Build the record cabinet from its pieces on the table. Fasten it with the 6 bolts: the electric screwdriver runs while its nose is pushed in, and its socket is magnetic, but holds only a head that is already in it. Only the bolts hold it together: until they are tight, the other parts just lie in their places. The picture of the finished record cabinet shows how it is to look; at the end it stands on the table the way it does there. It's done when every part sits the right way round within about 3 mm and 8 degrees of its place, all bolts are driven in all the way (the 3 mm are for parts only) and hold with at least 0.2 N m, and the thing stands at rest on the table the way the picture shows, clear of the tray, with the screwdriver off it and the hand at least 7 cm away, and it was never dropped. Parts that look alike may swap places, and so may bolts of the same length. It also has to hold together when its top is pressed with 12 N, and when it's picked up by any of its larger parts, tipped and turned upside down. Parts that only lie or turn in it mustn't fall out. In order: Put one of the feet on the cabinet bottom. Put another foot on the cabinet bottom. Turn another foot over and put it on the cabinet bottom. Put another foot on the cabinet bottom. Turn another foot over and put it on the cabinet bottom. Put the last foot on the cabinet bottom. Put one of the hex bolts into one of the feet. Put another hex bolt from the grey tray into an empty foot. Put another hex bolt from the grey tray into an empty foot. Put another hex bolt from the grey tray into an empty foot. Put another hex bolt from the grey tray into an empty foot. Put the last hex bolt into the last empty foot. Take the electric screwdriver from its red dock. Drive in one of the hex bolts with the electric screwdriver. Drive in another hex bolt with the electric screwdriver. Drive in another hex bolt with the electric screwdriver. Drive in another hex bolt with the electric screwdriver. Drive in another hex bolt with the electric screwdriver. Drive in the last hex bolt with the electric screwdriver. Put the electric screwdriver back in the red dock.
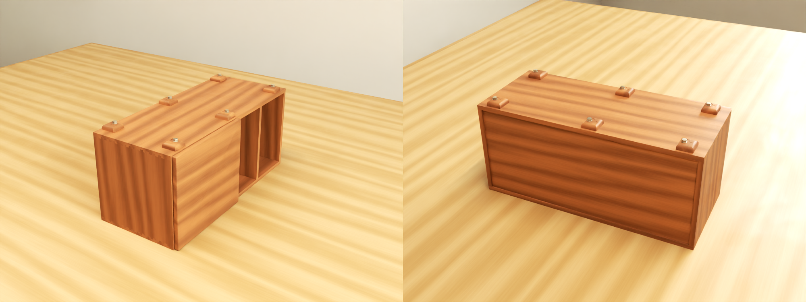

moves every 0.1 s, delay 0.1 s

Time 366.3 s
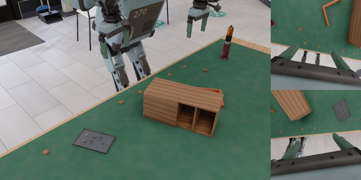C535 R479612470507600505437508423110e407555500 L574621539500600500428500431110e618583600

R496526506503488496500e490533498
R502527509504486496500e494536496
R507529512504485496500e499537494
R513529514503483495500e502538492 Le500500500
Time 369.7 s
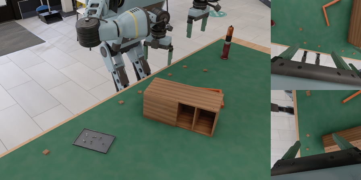C535 R525643506501600500588499453110e453593477 L574621539500600500428500431110e619583600

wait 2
R501501501 L501500501
R504505505 L505500505500499500500e505493507
R507510512500500500460 L512499511500497500500e510488515
R512518522500500500460 L522498520500494500500
R517525531500500500460 L530497528500491500500
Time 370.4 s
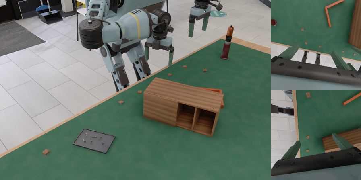C535 R527646510501600500588499453102e456595477 L578621542500600500430500428110e621581603

R520529535500499501460 L535497532500489500500
R521529537500499501465 L537497533500487500500e517498544
R522529539500500500500 L537497534500487500500
R522528539 L536496534500487500500
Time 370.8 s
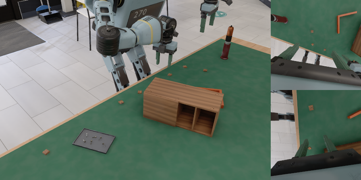C535 R535658525500600500589500454046e471603480 L593620556500600499444499417110e629581620

R522529540 L537497535501486500500
R522528538 L538496535501485500500
R519531532e530519519 L538497534500485500500
R515532525 L537497534500485500500
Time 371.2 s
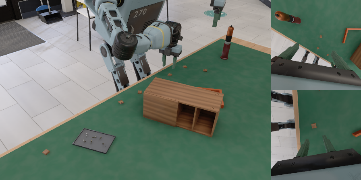C535 R545671542500600500589500454046e487613488 L609618571500600500463500407110e633581640

R508526514 L536497534501486500500e499497541
R503518505 L537496534501486500500
R500509500 L537496533500487500500
L537496534500488499500
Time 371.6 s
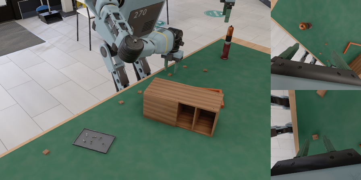C535 R548681547500600500589500454046e493620493 L625617585499600500483500401110e632580658

L535498533500489499500
L531498529500490500500
L523498521501493500500
L514499513501496500500
